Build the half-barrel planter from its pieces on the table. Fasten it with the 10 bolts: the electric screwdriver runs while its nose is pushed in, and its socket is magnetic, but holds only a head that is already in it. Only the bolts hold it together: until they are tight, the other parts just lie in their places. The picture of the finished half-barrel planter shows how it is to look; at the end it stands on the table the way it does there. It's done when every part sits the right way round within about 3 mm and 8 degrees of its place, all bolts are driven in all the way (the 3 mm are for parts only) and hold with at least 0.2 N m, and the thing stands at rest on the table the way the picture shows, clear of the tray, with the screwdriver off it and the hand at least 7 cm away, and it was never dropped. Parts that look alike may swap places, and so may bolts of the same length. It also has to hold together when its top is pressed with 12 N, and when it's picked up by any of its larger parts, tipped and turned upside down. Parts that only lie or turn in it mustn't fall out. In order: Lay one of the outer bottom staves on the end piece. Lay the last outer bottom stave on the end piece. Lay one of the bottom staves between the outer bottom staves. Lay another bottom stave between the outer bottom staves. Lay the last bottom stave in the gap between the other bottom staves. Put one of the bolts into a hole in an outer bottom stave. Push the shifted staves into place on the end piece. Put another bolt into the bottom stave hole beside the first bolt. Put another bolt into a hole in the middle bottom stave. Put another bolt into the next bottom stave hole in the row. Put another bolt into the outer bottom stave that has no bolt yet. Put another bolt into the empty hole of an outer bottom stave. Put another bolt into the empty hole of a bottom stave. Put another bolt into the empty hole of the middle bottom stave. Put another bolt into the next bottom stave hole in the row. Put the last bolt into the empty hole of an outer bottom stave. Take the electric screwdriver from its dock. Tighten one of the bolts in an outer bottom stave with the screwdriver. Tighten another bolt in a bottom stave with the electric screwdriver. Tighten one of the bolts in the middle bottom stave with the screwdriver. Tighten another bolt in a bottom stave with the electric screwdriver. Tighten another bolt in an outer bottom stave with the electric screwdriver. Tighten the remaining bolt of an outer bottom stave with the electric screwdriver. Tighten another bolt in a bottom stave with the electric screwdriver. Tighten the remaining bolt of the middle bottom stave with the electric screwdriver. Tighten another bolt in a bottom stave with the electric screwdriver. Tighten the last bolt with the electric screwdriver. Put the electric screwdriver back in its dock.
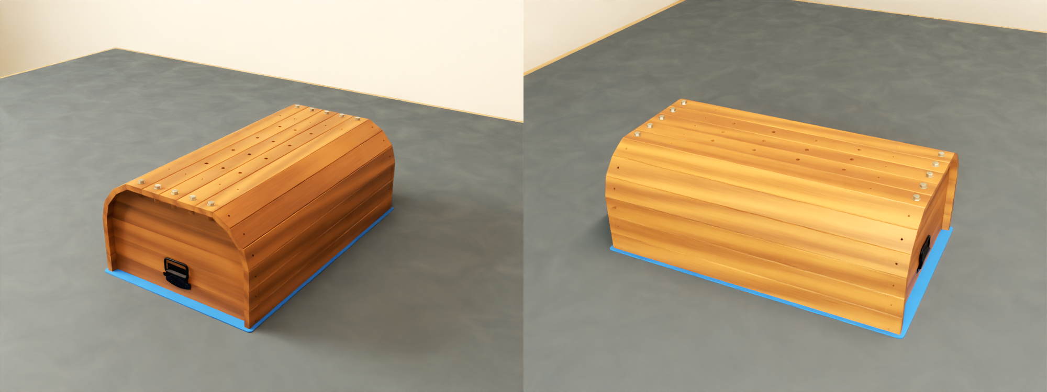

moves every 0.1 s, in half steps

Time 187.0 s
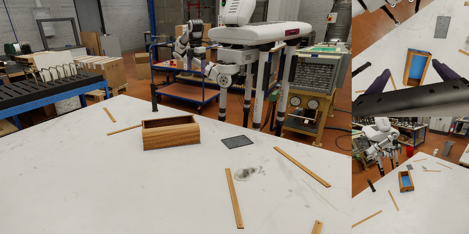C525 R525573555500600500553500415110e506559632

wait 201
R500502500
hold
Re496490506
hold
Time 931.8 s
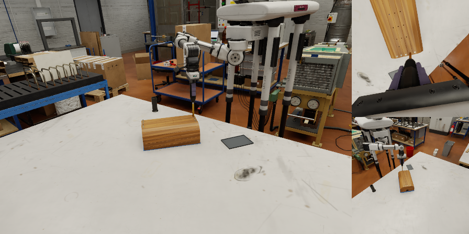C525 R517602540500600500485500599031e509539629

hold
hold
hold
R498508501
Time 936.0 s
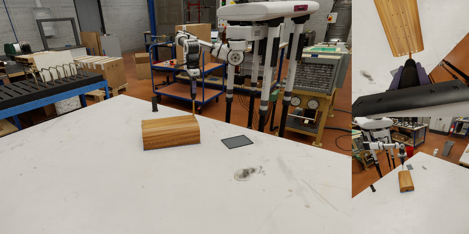C525 R518597537500600500486500599031e509537627

R503502474
R500506487
R500506496
R500506500
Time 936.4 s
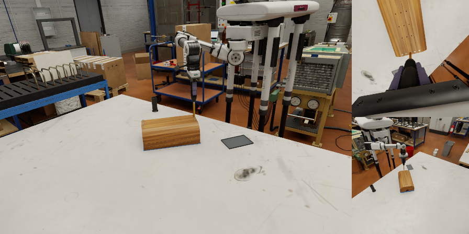C525 R518599534500600500486500599031e508537624

R500504500
R498504501
R500504500
R501504502
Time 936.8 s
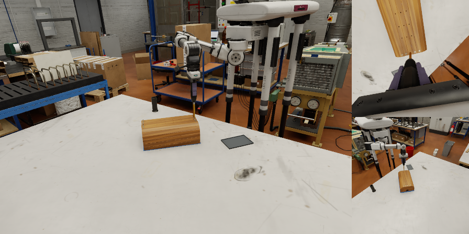C525 R518599534500600500486499599031e508537624

hold
R500504500
hold
hold
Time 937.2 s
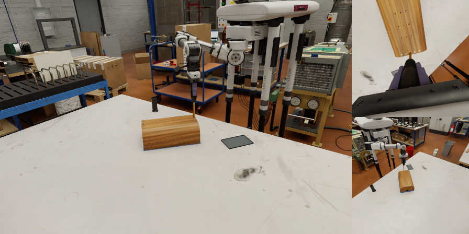C525 R518599534500600501485499599031e508537623

hold
hold
hold
hold
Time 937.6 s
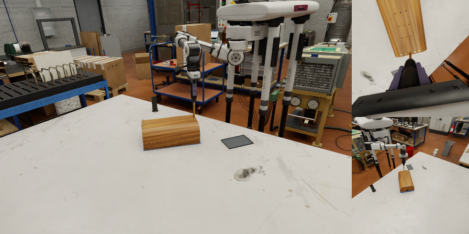C525 R518599534500600501486499599031e508537623

hold
R499506498
R499510498
R499512498
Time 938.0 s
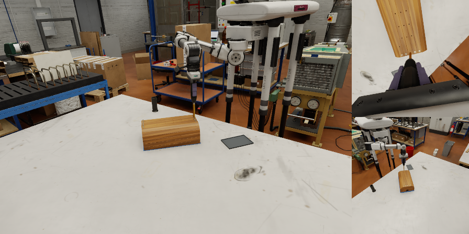C525 R518600534500600501486499599031e508538623

hold
hold
R503508501
hold
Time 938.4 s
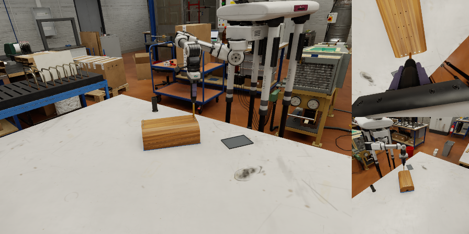C525 R518600534499600501485499599031e508537623

R502506499
R500500500
R499496498
R498498501
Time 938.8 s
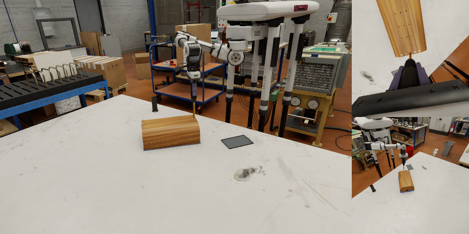C525 R518600534500600501485499599031e508537623

R501500502
R501500502
hold
R500498500
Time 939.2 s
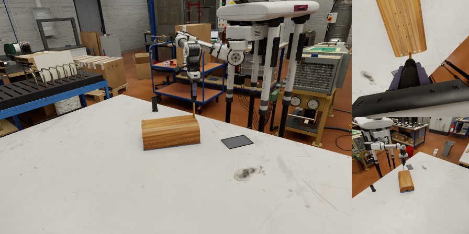C525 R518600535500600500486500599031e508538624

R500500500
hold
hold
hold
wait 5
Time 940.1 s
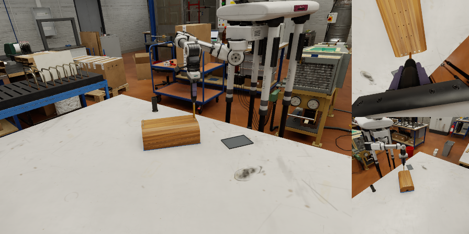C525 R518600535500600500486500599031e508538624

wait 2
R500500500
R500504500
R500506500
R500510500
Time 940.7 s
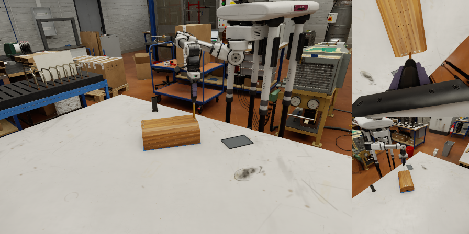C525 R518600535500600500486500599031e508538624

R500510500
R500510500
hold
hold
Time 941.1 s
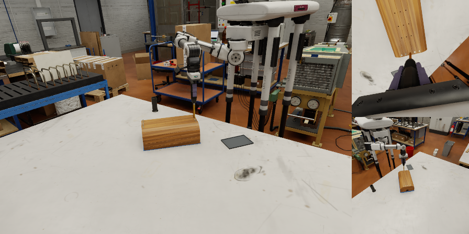C525 R518601535500600500486500599031e508538624

hold
hold
R499508498
hold
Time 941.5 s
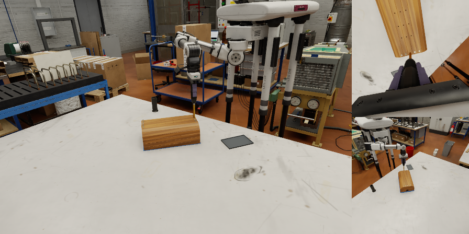C525 R518601535500600500486500599031e508538624

hold
hold
hold
hold
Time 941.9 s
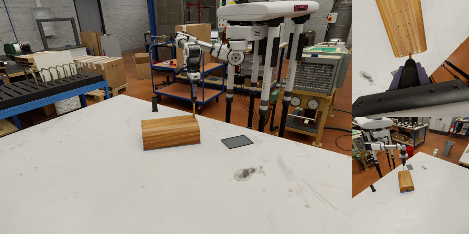C525 R518601535500600501485499599031e508538623

hold
hold
hold
hold
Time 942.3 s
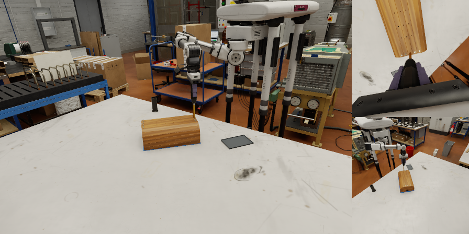C525 R518601535500600501485499599031e508538623

R500506500
hold
hold
R500508500
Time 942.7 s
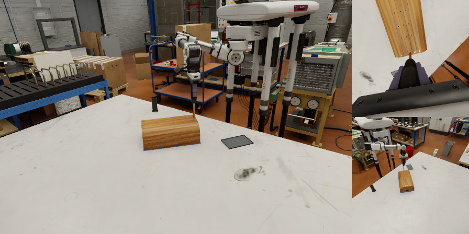C525 R518601535500600501485499599031e508538624

hold
hold
hold
hold
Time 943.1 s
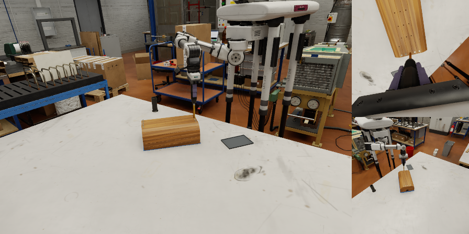C525 R518601535500600500485500599031e508538624

hold
hold
hold
R500508500
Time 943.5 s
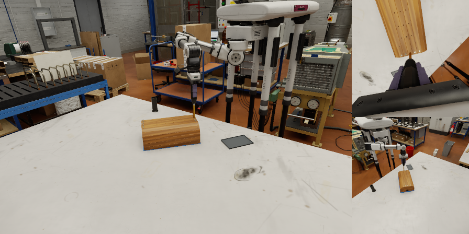C525 R518601535500600500485500599031e508538624

hold
hold
hold
hold
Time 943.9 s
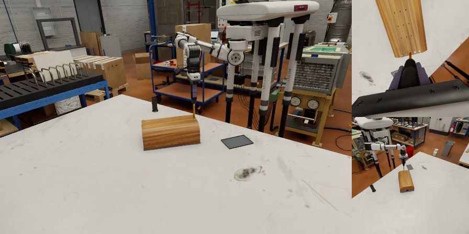C525 R518602535500600500485500599031e508538624

hold
hold
hold
hold
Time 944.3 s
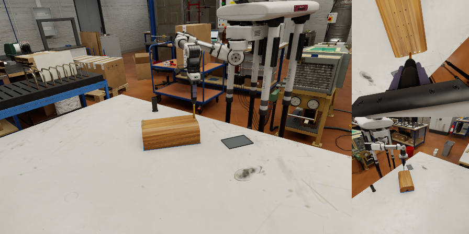C525 R518602535500600500485500599031e508538624

hold
R500508500
hold
hold
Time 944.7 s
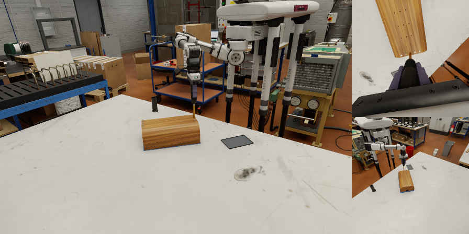C525 R518602535500600500485500599031e508538624

hold
hold
hold
R500508500
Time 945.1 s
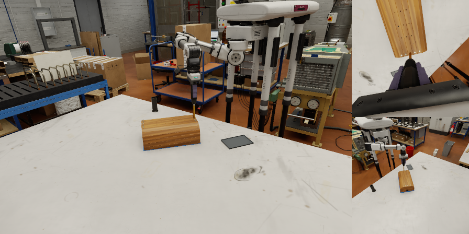C525 R518602535500600500485500599031e508539624

hold
hold
hold
hold
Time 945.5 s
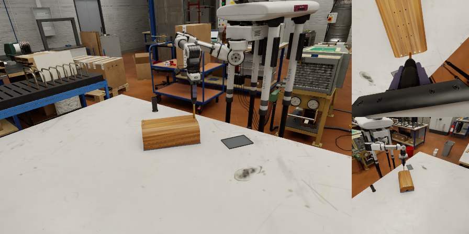C525 R518602535500600500485500599031e508538624

hold
hold
hold
hold
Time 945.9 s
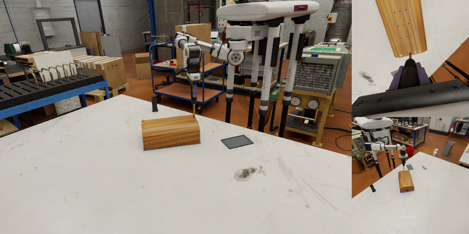C525 R518602535500600500485500599031e508538624

hold
hold
hold
hold
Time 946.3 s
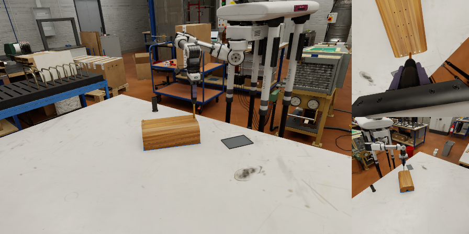C525 R518602535500600500485500599031e508538624

hold
hold
hold
hold
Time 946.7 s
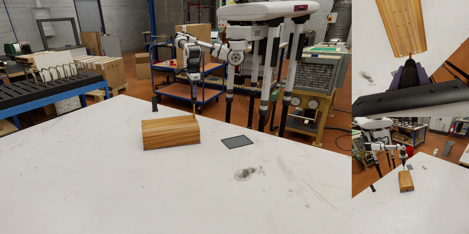C525 R518602535500600500485500599031e508538624

hold
hold
hold
hold
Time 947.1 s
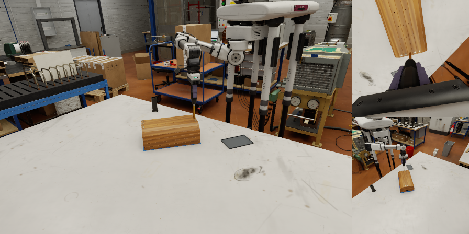C525 R518602535500600500485500599031e508538624

hold
hold
hold
hold
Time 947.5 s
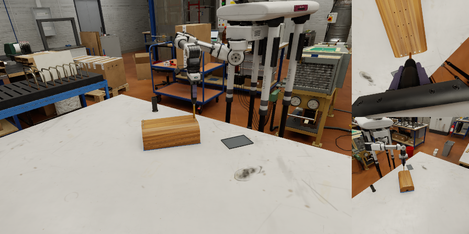C525 R518602535500600500485500599031e508538624

hold
hold
R498500501
R498486501
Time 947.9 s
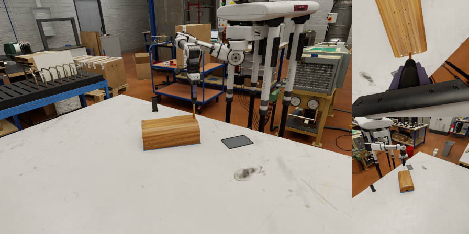C525 R518602535500600500485500599031e508538624

R498478496
R500474491
R503478483
R502490472
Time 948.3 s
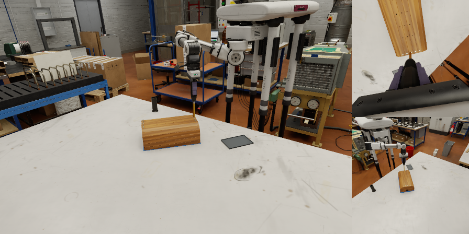C525 R518598533500600500486500599031e508536622

R502500472
R501506484
R500506496
R500506500
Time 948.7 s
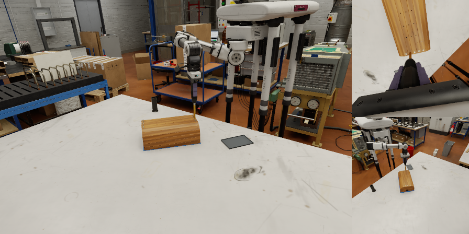C525 R518599529500600500486500599031e507537618

R500504500
R502504499
R502502499
R503504501
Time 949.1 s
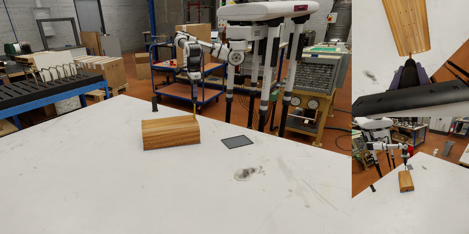C525 R518599529500600500485500599031e507537618

R500504500
hold
hold
hold
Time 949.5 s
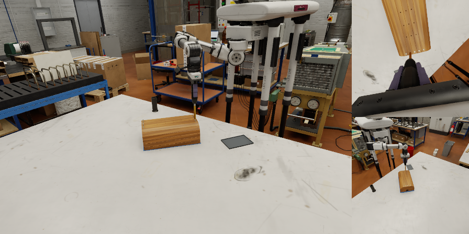C525 R519599529500600501485500599031e507537618

hold
hold
hold
hold
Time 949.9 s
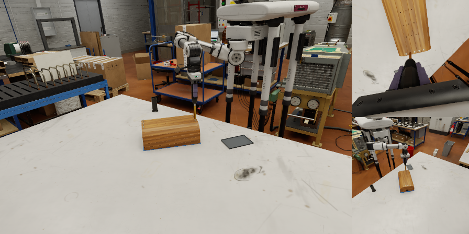C525 R519599529500600501485499599031e507537618

R498504501
R498506501
R498508501
R497510499
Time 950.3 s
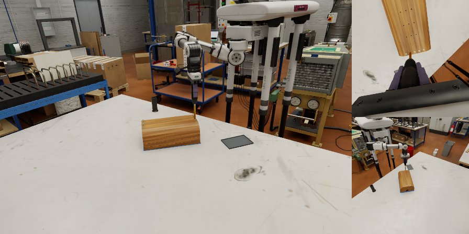C525 R519600529500600500485500599031e507537618

R497512499
hold
hold
hold
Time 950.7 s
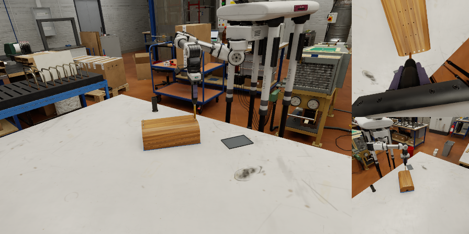C525 R519600529501600501485499599031e507538618

hold
R498504501
R498494501
R500494500
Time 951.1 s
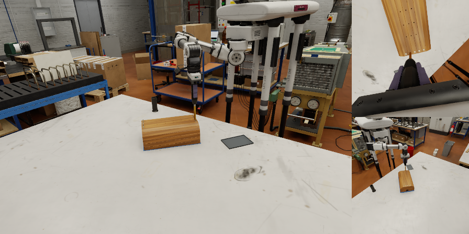C525 R519600529501600501485500599031e507537618

hold
hold
hold
hold
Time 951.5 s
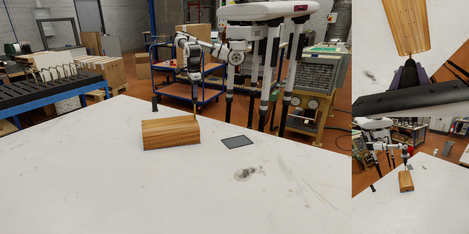C525 R519600529500600500485500599031e507537618

hold
R500500500
hold
hold
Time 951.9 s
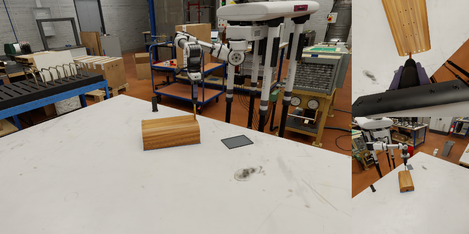C525 R519600529500600500486500599031e507537618

hold
hold
hold
hold
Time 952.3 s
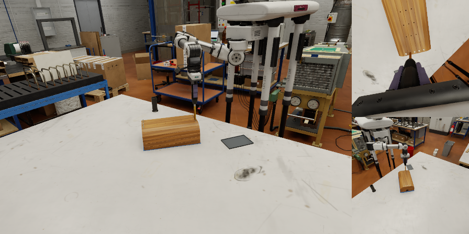C525 R519600529500600501485500599031e507537618

hold
hold
hold
hold
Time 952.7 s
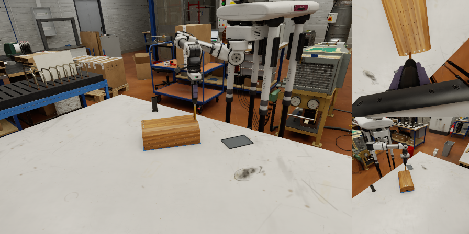C525 R519600529500600500486500599031e507537618

R498502501
R500506500
R500510500
R500512500
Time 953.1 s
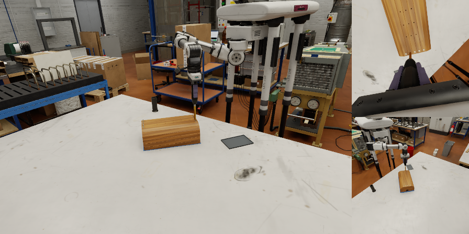C525 R519600529500600500486500599031e507537618

hold
R498508501
hold
hold
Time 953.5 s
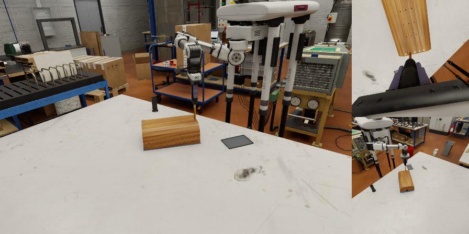C525 R519601529500600500485500599031e507538618

R499508498
hold
hold
R498508501
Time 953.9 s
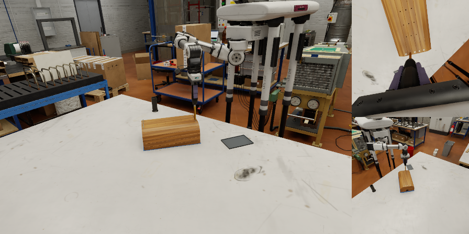C525 R519601529500600501485499599031e507538618

hold
hold
hold
hold
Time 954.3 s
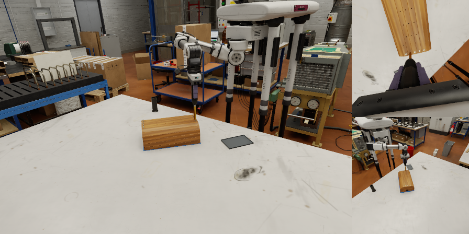C525 R519601529500600500485500599031e507538618

hold
hold
hold
hold
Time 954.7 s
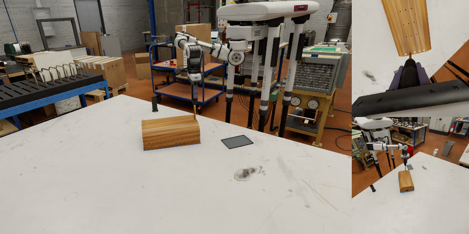C525 R519601529500600500485500599031e507538618

hold
hold
R500508500
hold
